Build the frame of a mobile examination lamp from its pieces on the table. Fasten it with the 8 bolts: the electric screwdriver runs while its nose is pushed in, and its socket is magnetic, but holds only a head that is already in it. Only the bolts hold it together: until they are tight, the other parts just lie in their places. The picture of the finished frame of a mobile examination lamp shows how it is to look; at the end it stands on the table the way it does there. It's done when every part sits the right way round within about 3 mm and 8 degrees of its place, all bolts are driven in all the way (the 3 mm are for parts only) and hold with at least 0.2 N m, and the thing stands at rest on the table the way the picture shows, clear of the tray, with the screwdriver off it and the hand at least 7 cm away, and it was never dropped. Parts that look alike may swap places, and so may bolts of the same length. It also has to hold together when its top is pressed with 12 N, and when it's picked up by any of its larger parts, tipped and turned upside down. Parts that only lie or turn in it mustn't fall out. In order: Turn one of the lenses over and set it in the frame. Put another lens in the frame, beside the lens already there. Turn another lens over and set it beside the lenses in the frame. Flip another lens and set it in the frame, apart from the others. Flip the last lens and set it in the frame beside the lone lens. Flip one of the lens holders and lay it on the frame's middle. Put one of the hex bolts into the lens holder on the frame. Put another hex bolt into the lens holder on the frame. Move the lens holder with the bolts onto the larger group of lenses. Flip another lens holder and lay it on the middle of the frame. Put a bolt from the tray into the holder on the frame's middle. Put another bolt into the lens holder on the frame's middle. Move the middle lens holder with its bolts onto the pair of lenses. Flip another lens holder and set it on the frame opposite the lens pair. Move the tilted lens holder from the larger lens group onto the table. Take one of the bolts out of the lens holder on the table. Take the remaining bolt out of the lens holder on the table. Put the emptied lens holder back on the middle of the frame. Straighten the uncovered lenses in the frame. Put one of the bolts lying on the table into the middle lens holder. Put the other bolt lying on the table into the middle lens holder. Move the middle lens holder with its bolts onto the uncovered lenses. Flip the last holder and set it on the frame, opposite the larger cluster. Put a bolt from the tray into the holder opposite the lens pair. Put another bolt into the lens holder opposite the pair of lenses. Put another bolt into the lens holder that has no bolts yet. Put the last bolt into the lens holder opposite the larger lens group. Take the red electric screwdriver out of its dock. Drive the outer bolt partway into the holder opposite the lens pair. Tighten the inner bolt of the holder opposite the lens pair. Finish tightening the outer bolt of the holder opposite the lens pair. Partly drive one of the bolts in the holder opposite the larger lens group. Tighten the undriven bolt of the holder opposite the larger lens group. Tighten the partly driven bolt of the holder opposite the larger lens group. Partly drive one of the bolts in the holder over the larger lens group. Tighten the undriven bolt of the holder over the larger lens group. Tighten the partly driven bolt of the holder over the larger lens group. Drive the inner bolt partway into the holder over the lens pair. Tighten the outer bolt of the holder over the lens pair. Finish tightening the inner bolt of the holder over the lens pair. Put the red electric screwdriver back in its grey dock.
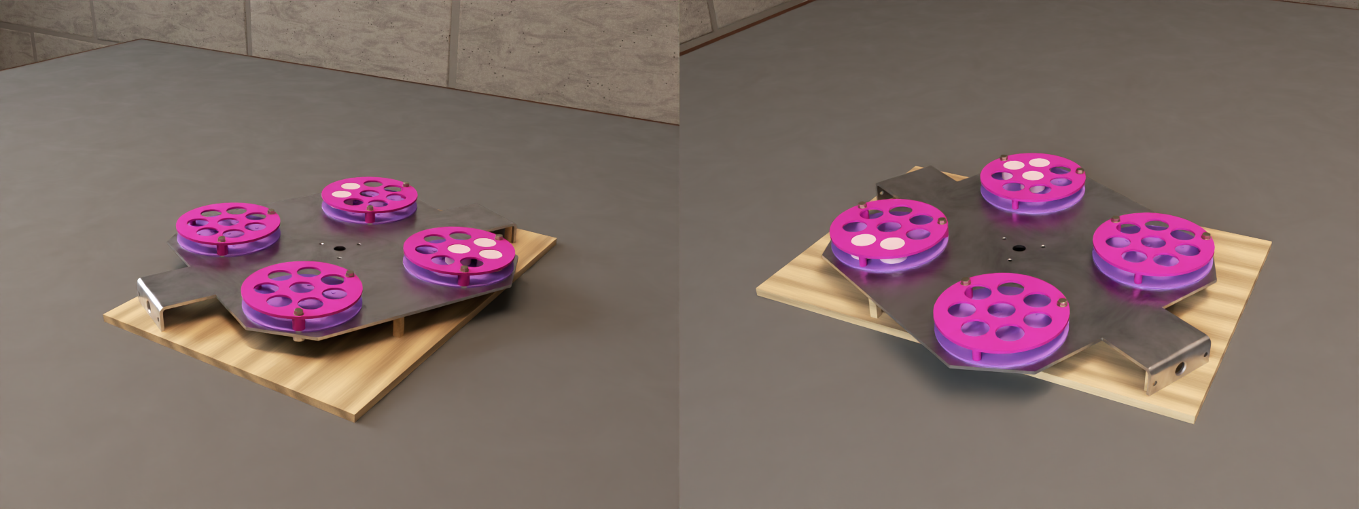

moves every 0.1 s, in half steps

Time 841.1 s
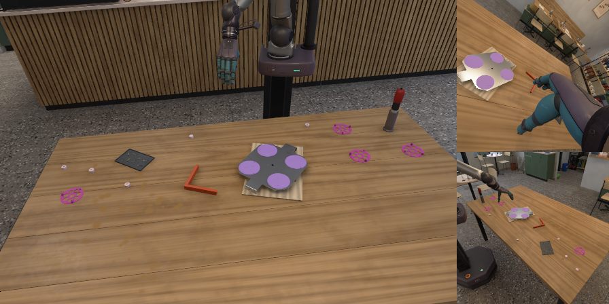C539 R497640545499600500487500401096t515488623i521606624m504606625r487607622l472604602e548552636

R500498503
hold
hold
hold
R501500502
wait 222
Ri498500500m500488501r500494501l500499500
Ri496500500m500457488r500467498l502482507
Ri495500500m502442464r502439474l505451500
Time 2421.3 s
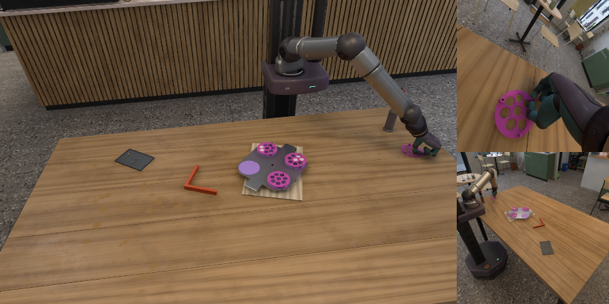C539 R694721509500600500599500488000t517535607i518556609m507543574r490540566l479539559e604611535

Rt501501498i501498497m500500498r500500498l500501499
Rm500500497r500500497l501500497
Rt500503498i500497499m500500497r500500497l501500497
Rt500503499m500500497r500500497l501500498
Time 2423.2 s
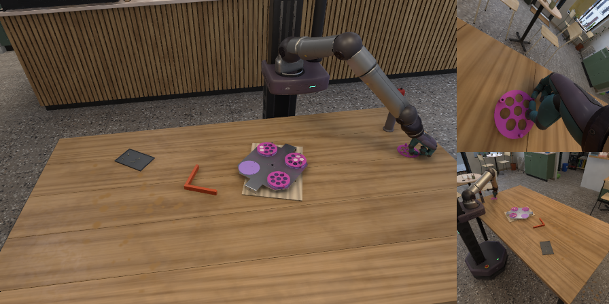C539 R689722508500600500599500488000t517535606i519555608m507544566r490542559l479541554e600610533

R423498486
R419496484
R418498485
R418496485
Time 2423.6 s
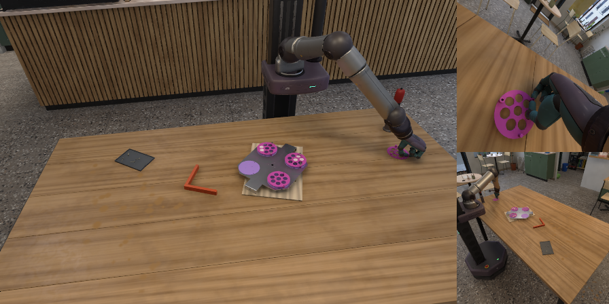C539 R677721506500600500599500488000t517535606i519555608m507544566r490542559l479541554e590608529

R418498485
R418498485
R419498487
R418498485
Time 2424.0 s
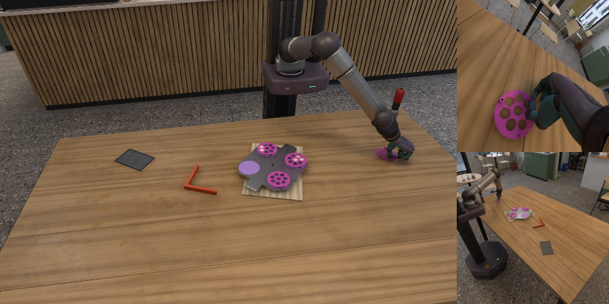C539 R664721504500600499599500488000t517535606i519555608m507544566r490542559l479541554e578607527

R419496487
R421496486
R429496487
R440498489t501503499
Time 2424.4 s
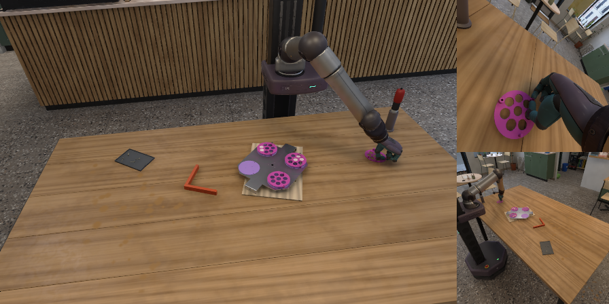C539 R652721501500600500599500488000t517535606i519555608m507544566r490542559l479541554e567606526

R455498493
R468500496
hold
hold
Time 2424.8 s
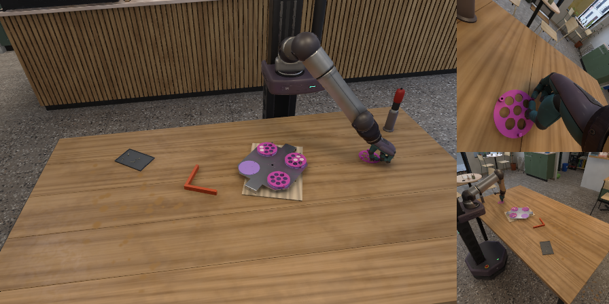C539 R646721500500600500599500488000t518535606i519555608m507544566r490542559l479541554e562606526

hold
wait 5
Rt500503499
hold
hold
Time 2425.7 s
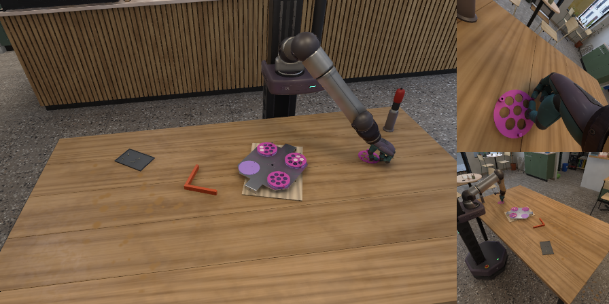C539 R646721500500600500599500488000t518535606i519555608m507544566r490542559l479541554e562606526

Rt500501499i500499499
Rt500499500i500501500
Rt500497500i500502500
Rt500495501i499504500
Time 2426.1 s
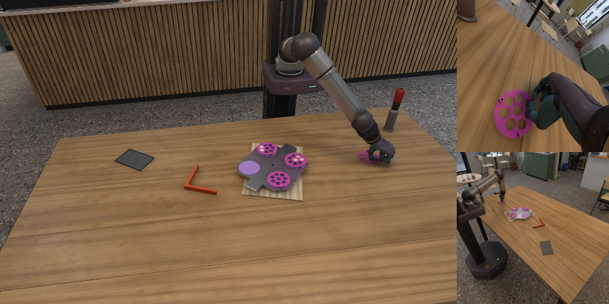C539 R646721500500600500599500488001t518534606i519556608m507544566r490542559l479541554e562606526

Rt500493501i499509500m500500502r500500502l500500502
Rt500497500m500499505r500499504l500500503
Rm500500505r500499505
Ri500501500m500500505r500498503
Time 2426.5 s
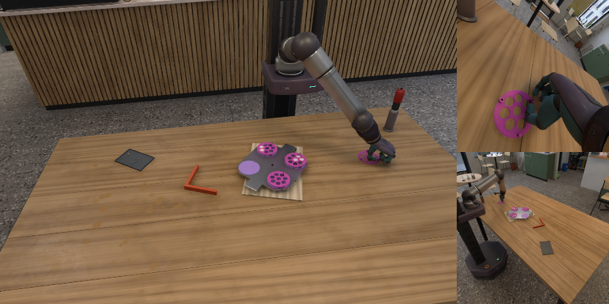C539 R646721500500600500599500488011t518528606i518565608m507544571r490541563l478540556e562606526

Rt500501500r500500502l500500502
Rr500500502
hold
Rl500499501
Rm499500501l501499502
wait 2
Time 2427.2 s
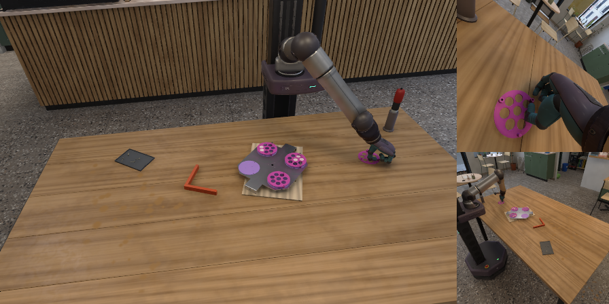C539 R646721500500600500599500488010t518529606i518565608m506544574r490540566l479539560e562606526

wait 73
R498496501
R498492501
R498486501
R497480502499500498500
R496472505496500495500
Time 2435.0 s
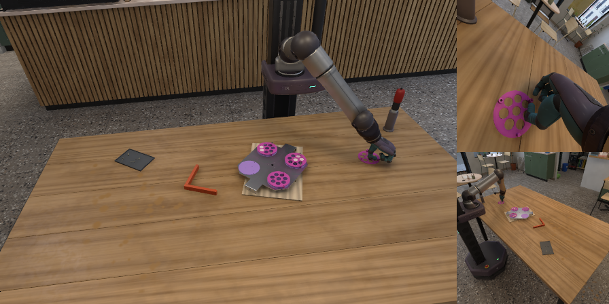C539 R646720500500600500599500488010t518529606i518565608m506544574r490540566l479539560e561605526

R494466509491498491500
R489464515485498489500t500501500i500499500
R485466521478500486500
R482468526471502487500t500501499i500498499l500500499
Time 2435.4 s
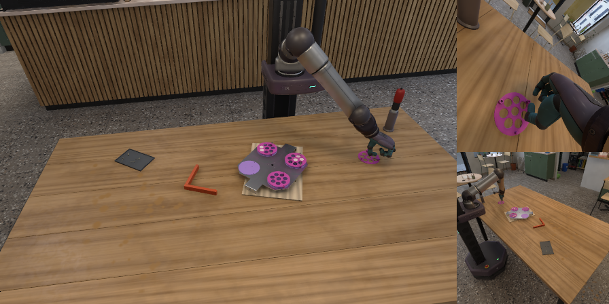C539 R645715502505600493599494489009t518530607i518564608m506544574r490540566l479539560e556602528

R481472531466504487500t500504498i500496498m500500498r500500498l500500498
R481474536463504493500t500505498i501495498m501500497r500500497l500500497
R481474538460506499500i501495498m501500497r500500497e514452527
R481476538460506507500t500498501i500502501m500500502r500500502l500500502
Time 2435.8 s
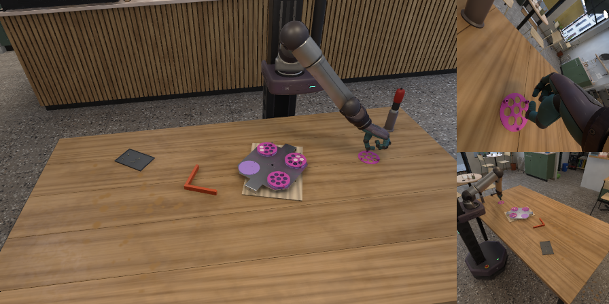C539 R642710506509596474598487488002t518535604i519560606m507544571r490540563l479540557e553597531

R481478536462506515500i499503502m500500502r500500502l500500502
R483480532467506519500t500497502m500500502r500500502
R487480527472506523500m500500501
R490484520480504520500
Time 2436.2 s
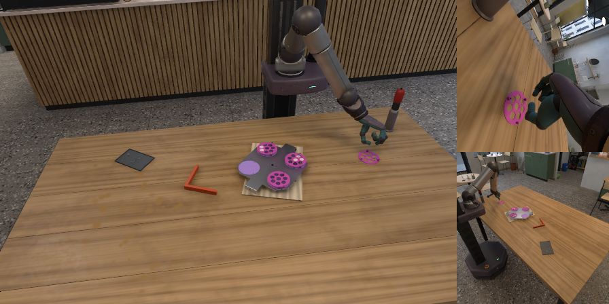C539 R640707510500590456599494487007t518531606i518562608m507544574r490540566l479539559e565586538

R491486514485504516500
hold
hold
hold
